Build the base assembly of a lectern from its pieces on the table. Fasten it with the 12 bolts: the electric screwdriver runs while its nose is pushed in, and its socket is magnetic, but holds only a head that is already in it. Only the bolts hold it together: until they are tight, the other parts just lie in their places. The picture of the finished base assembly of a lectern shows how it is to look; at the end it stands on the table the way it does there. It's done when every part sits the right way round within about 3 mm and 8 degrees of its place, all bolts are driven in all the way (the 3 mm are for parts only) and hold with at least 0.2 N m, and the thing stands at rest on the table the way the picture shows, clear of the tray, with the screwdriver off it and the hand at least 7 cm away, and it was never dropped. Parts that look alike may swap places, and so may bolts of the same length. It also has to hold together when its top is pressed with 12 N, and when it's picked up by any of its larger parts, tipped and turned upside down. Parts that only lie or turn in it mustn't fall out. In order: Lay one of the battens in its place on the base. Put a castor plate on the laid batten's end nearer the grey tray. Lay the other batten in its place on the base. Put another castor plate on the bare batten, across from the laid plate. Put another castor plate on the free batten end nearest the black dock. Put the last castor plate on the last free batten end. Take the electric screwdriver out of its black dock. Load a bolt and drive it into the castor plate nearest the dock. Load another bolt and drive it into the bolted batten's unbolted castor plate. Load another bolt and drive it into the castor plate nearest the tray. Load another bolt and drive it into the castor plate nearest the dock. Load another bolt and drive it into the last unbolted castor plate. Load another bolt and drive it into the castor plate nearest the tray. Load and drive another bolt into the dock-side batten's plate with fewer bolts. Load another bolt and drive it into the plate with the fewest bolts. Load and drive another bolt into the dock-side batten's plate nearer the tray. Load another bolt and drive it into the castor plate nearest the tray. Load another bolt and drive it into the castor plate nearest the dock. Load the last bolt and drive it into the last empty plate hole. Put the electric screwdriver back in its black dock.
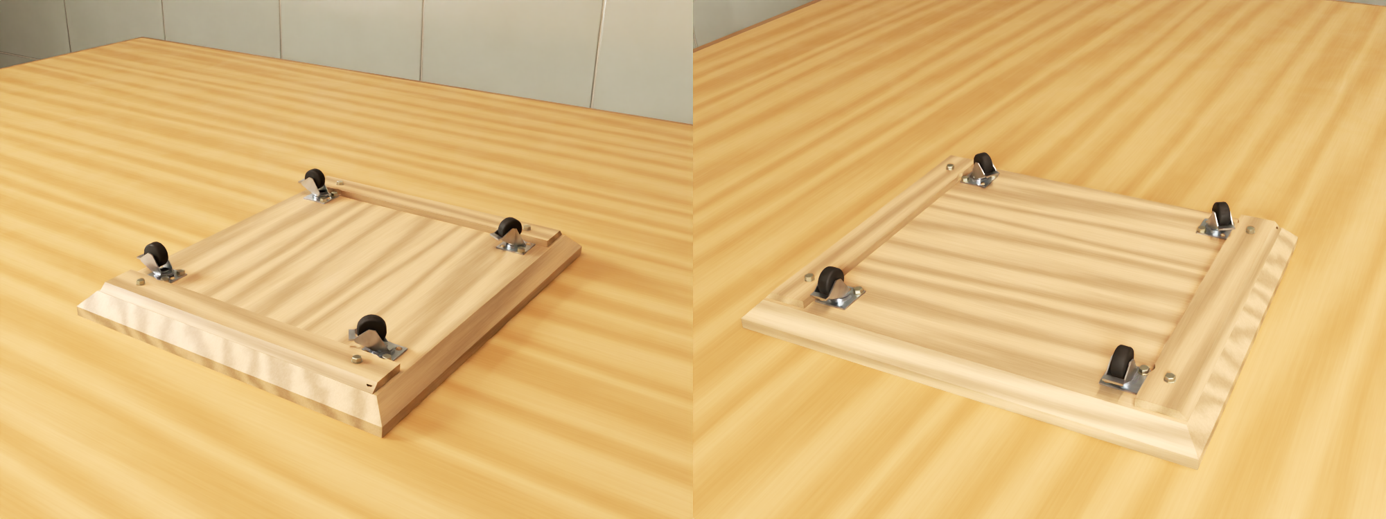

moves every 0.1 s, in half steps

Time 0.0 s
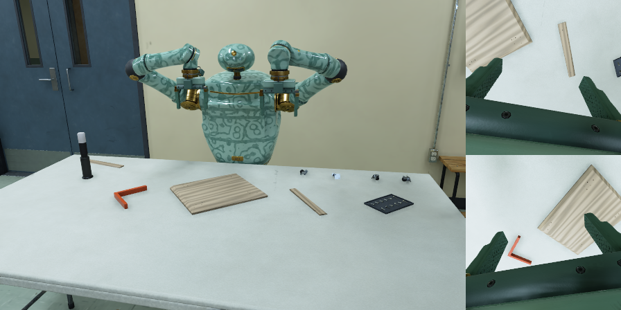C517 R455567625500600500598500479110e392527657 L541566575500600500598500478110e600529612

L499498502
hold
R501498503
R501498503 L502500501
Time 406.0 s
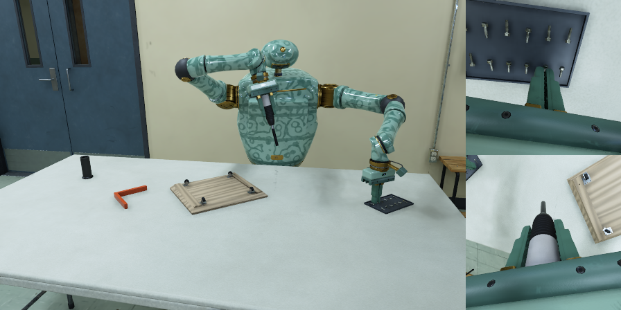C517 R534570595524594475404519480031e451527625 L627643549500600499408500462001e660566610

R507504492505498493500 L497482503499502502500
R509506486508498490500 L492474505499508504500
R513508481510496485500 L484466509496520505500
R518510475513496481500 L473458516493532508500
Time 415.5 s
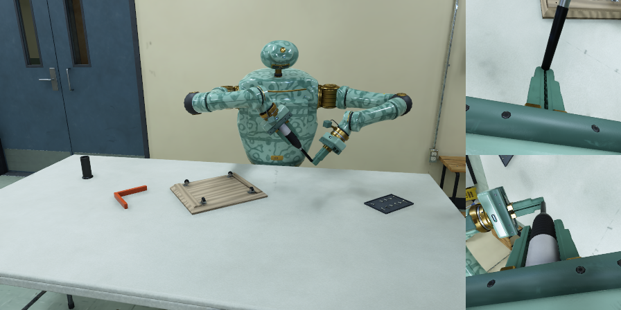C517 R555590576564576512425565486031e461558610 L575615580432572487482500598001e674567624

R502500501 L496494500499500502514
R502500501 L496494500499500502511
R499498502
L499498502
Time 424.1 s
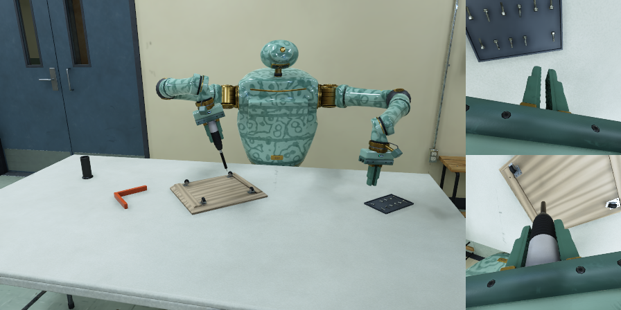C517 R479591584524597504405524482031e427547640 L626630555491599494403490477008e669561619

R383500516496500522500 L544534478513448483500
R383502516496500522500 L531532486507464488500
R386506515498500523500 L520530492503476491500
R399510514497500520500 L510522495502488494500
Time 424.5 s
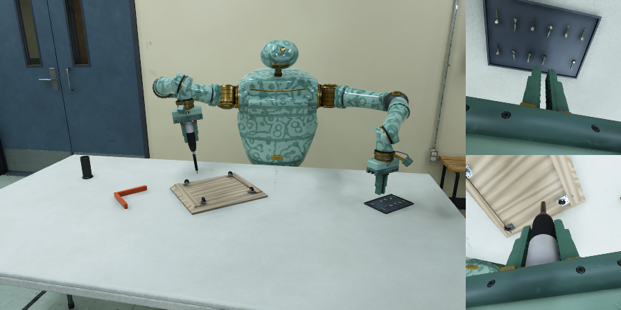C517 R455592586509600502402509482031e421547650 L632636553500600499411500454008e665563615

R417516512498500516500 L503516499
R437522509500500513500 L500508500500500500500
R457526506499500508500
R477526504498500506500
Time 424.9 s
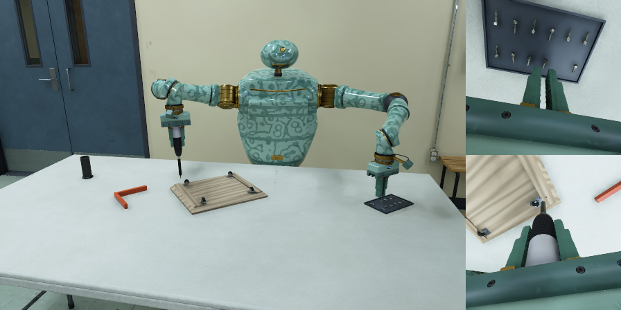C517 R443598588501600500402502482031e419549655 L632638552500600499411500454008e664564614

R492522504
R500514500
R502508501
hold
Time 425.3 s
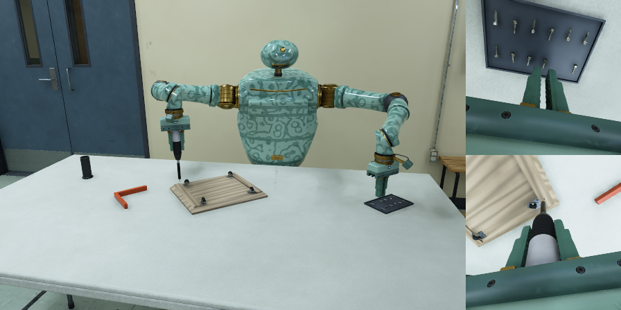C517 R443601588501600500402501482031e418551656 L632638552500600499411500454008e664564614

hold
R500496500
hold
hold
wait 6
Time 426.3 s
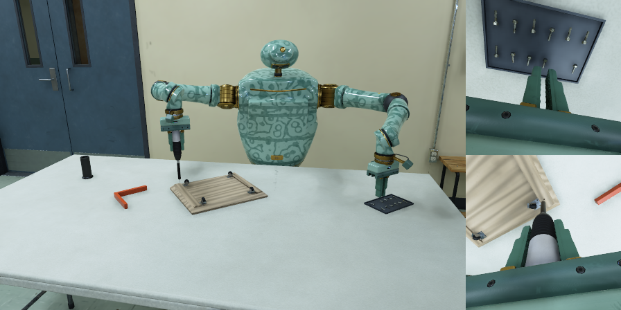C517 R443601588501600500402501482031e418551656 L632638552500600499411500454008e664564614

hold
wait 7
R499498502
R498502499
R497506497
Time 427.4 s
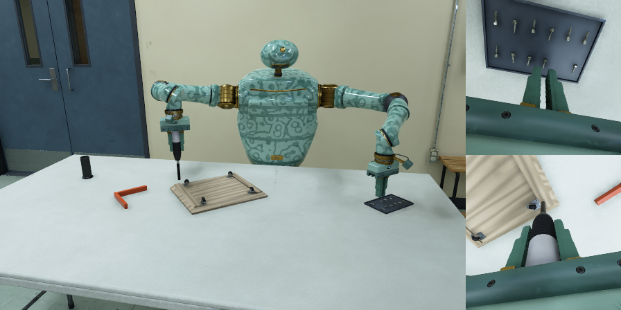C517 R442602587501600500402501482031e418551656 L632638552500600499411500454008e664564614

R497506497
R500506500
R501506503
R499504502
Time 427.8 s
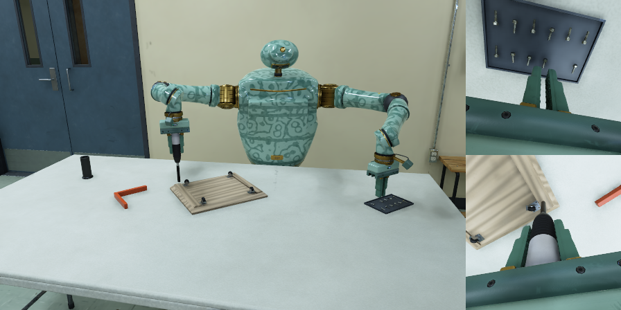C517 R442604587501600500402501482031e418552655 L632638552500600499411500454008e664564614

R500502500
R500502500
hold
R499500502
R499502502
R499498502
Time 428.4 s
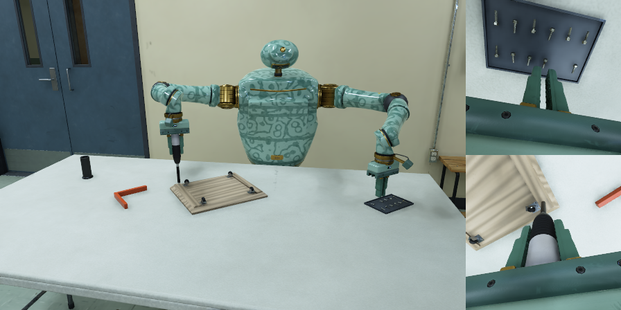C517 R442604587501600500402501482031e418552655 L632638552500600499411500454008e664564614

hold
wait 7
R501498503
hold
R501498503
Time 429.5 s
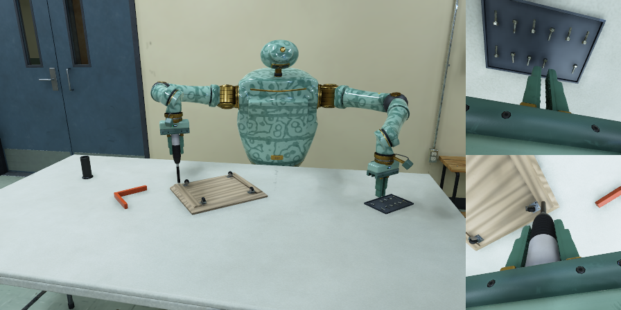C517 R442604587501600500402501482031e418552656 L632638552500600499411500454008e664564614

R501498503
R501498503
hold
hold
R500500500
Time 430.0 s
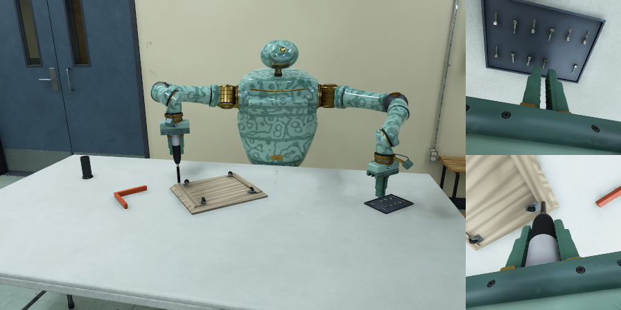C517 R442605587501600500402501482031e418552656 L632638552500600499411500454008e664564614

hold
hold
hold
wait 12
R501500503
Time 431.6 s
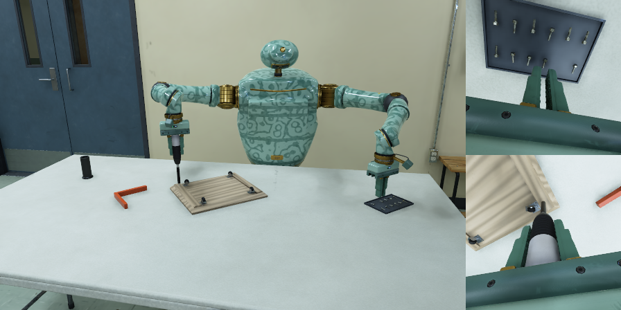C517 R442605587501600500402501482031e418552655 L632638552500600499411500454008e664564614

R501506503
R499508502
R499508502
R499510502
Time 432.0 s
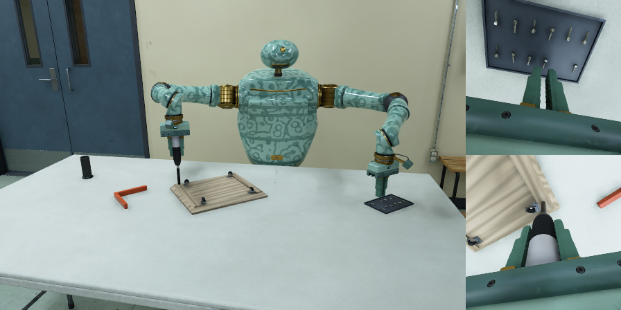C517 R442606587501600499402501482031e418553656 L632638552500600499411500454008e664564614

R499510502
hold
hold
hold
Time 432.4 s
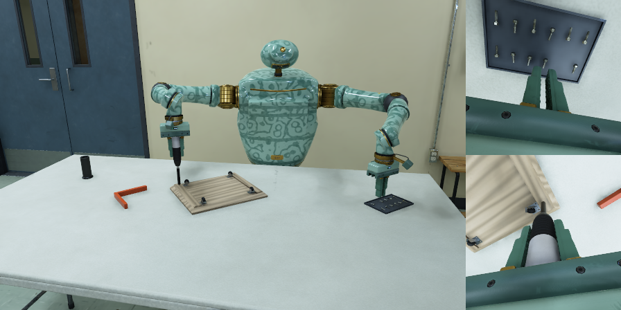C517 R442607587501600500402501482031e418553656 L632638552500600499411500454008e664564614

hold
Re499516497
R499508502
L500502500500502500500
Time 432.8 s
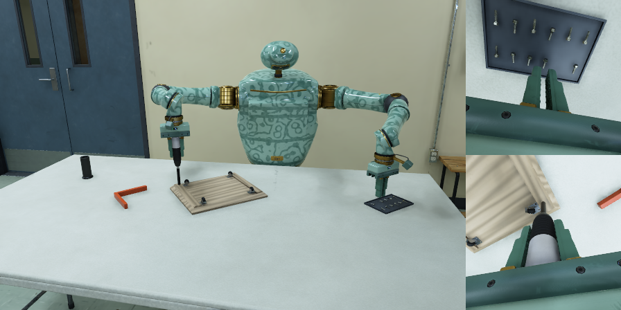C517 R442607587501600500402501482031e418555656 L632638552500600499411500454008e665565614

L500506500500506500500
R501508503 L500512500
L501512498
L500510500
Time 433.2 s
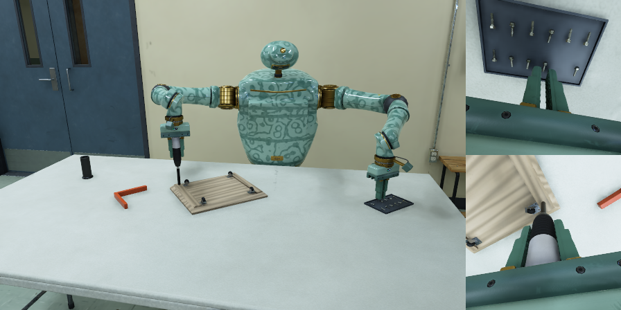C517 R442607587501600499402500482031e418555656 L632640552500600499410500456008e664566614

R499508502 L499510502
L499510502
L500508500
L500506500
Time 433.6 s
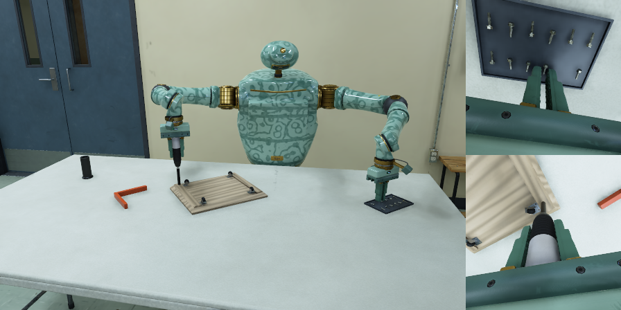C517 R442608587501600499402501482031e418555656 L632643552500600499410500456008e664567614

R499508502 L499504502
L499504502
hold
R499508502 L498504499
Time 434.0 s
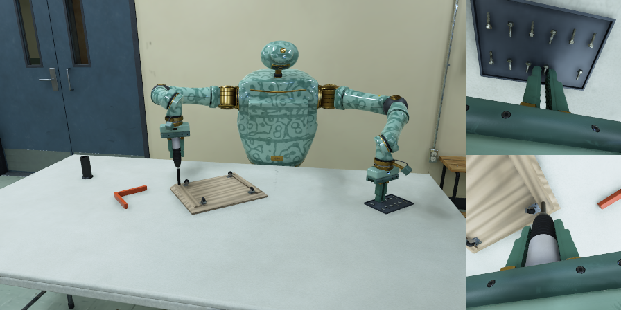C517 R442608587501600499402501482031e418555656 L632643553500600499410500456008e664567614

R500510500
L500500500
R500508500
hold
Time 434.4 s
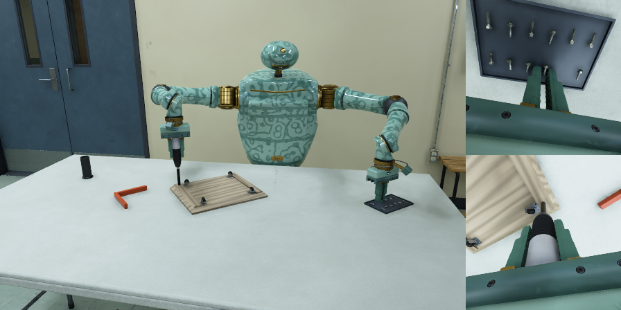C517 R442608587501600500402501482031e418555655 L632643553500600499410500456008e664567614

hold
hold
hold
hold
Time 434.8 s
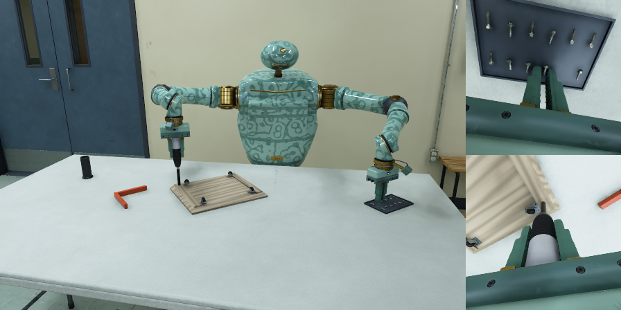C517 R442608587501600500402501482031e418555655 L632643553500600499410500456008e664567614

R499508502
L498498499500500500491
hold
R499510502
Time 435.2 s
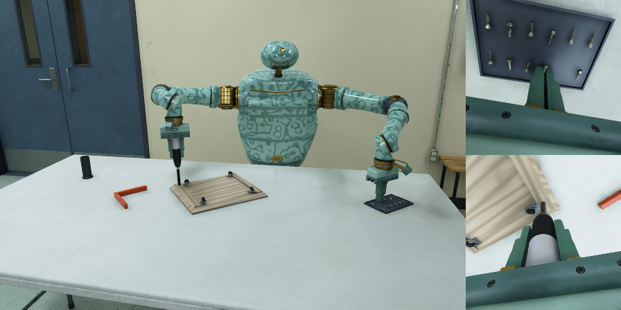C517 R442608587501600499402501482031e418555656 L632643552500600499410500456001e664567614

L500500500
hold
hold
hold
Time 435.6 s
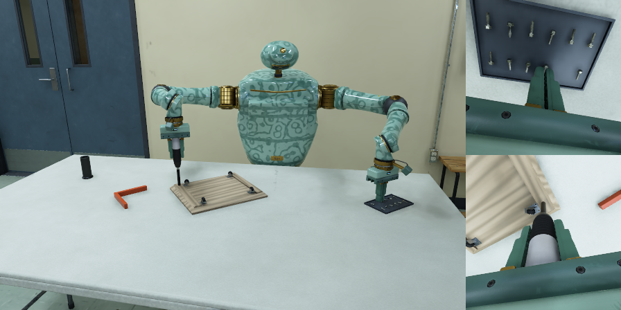C517 R442608587501600499402501482031e418555656 L632643552500600499410500456001e664567614

hold
hold
R499510502
hold
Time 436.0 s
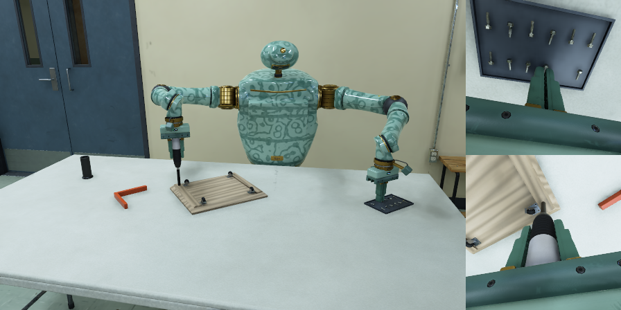C517 R442608587501600499402501481031e418555656 L632643552500600499410500456001e664567614

hold
hold
hold
hold
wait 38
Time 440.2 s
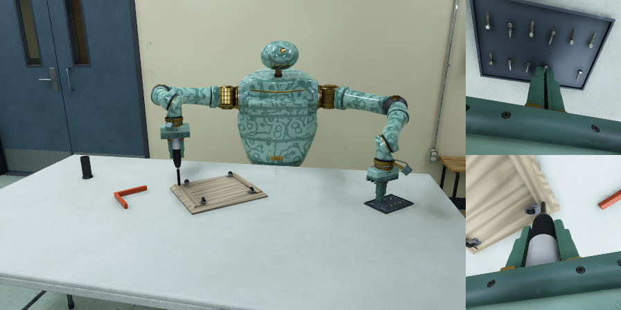C517 R442608587501600499402501482031e418556656 L632643552500600499410500456001e664567614

hold
hold
hold
hold
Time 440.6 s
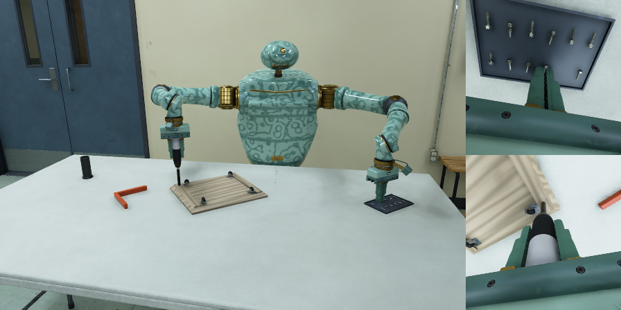C517 R442608587501600499402501482031e418556656 L632643552500600499410500456001e664567614

hold
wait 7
R499500502 L500498500
R499464502 L500492500
R499432502 L497484501
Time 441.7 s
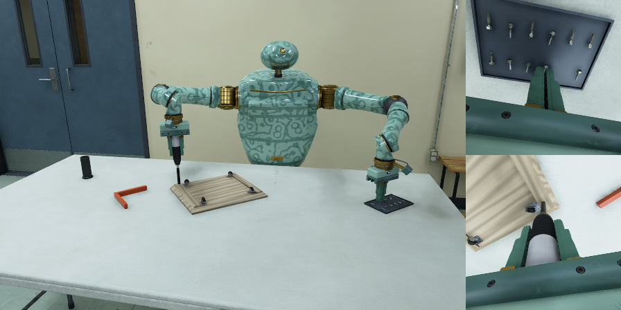C517 R442604587501600500402501482031e418555656 L632642552500600500410500456001e664567614

R508432501 L492474505499506502500
R521450501499498497500 L484466509498514506500
R539466499496496492500 L467458513498526510500
R556470497493496489500 L450452520499538515500
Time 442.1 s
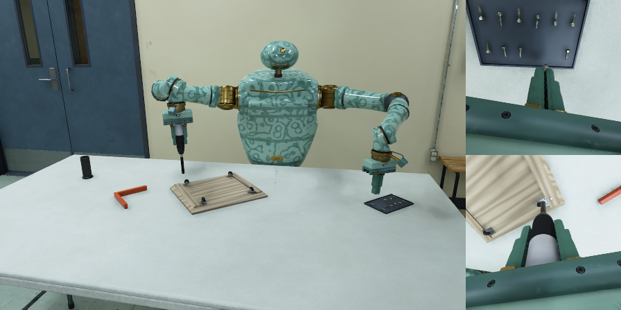C517 R448594587504600498402504480031e419551655 L627634554495600498405495470001e666564615

R573474497491496484500 L433454526498552518500
R591478495491496479500 L418462531495562524500
R602482495492496476500 L407472534490568526500
R608486495493496474500 L399480537488572527500
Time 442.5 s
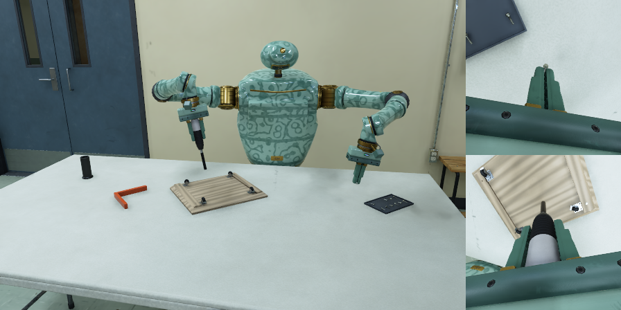C517 R468590586519598493404517477031e420551651 L608627560478598499404479516001e666563616

R612488497494496470500e509506476 L392486539485574529500
R612490497495498466500 L385492541480572531500
R613490495498500465500 L384494542476570531500e483518487
R615490496501502464500 L386492543473570533500
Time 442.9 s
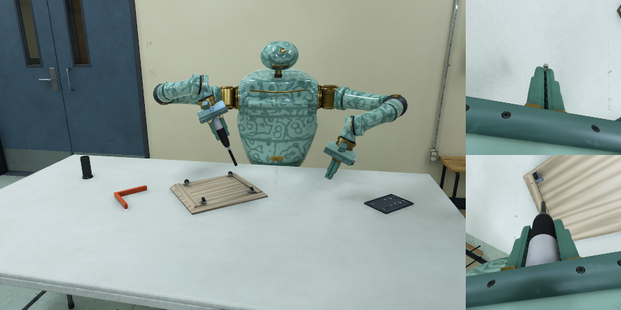C517 R489588585539592491410536475031e423553645 L587626567461592501427469561001e663566613

R611494499504502465500 L389492540469568531500
R603500498505502468500 L390496538465566530500
R589502497504502472500 L389494540463562531500
R571502499504502478500 L396490540463558531500
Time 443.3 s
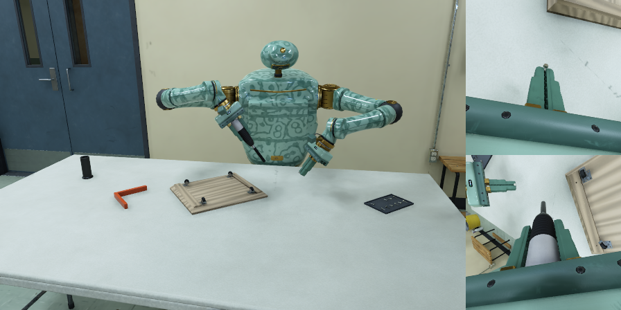C517 R513588585560580494421558478031e427558637 L561624576441581503478480595001e657571609

R553504500504502484500 L411488538466548528500
R534508500502502490500 L429488529472538524500
R519506501 L447490521479528518500
R508502501 L465494513485518512500
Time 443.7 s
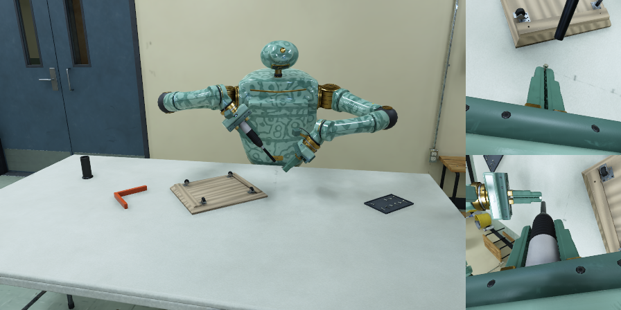C517 R519590585564576495424562480031e429561634 L547622582431572505505498600001e652576606

L483496506492510505500
L492498504
R500498500
hold
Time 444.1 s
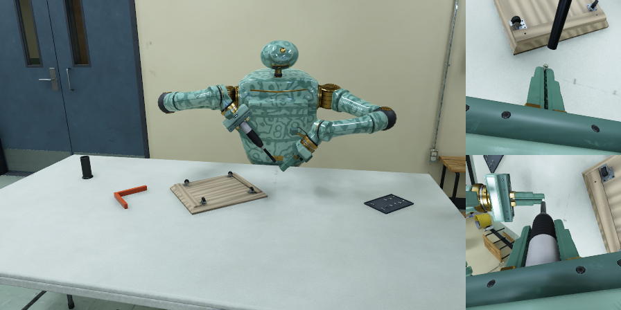C517 R519590585564576495424562480031e429561634 L545621582430572505508501600001e650577605

hold
L502500501
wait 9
R502500501
R504502501
R506506500
